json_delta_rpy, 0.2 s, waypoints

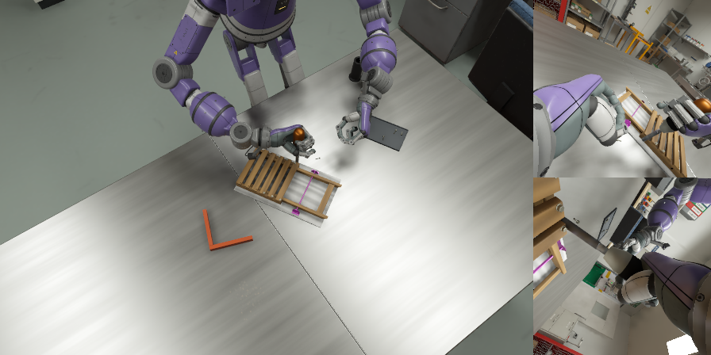R 495 -192 152, 97 26 -2, -26 97 -3, 0, tips 35 63 103, 20 37 70, 5 35 69, -9 32 63. L 468 -78 104, -21 -88 -42, -98 17 11, 0, tips 17 -41 106, 20 -51 107, 6 -45 62, -10 -43 56. Base. Camera 899 -590 1100, -39 22 -89, 55 84 -3

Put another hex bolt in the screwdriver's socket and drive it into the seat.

{"right": {"position": {"x": 3.0, "y": -4.5, "z": 0.6}, "rotation": {"roll": -0.5, "pitch": -0.1, "yaw": 0.1}, "thumb": {"thumb_x": -1.0, "thumb_y": 2.5, "thumb_z": -1.3}, "index": {"index_x": 1.8, "index_y": 9.0, "index_z": -14.0}, "middle": {"middle_x": -0.6, "middle_y": 10.0, "middle_z": -13.0}, "ring": {"ring_x": -1.0, "ring_y": 12.0, "ring_z": -9.2}}, "left": {"position": {"x": 0.0, "y": -0.1, "z": 0.0}, "grip": 0.01, "thumb": {"thumb_x": 2.4, "thumb_y": -6.2, "thumb_z": -3.8}, "index": {"index_x": 1.0, "index_y": 5.9, "index_z": -3.3}, "middle": {"middle_x": 0.0, "middle_y": 0.8, "middle_z": 0.7}, "ring": {"ring_x": 0.0, "ring_y": 0.3, "ring_z": 0.5}}}
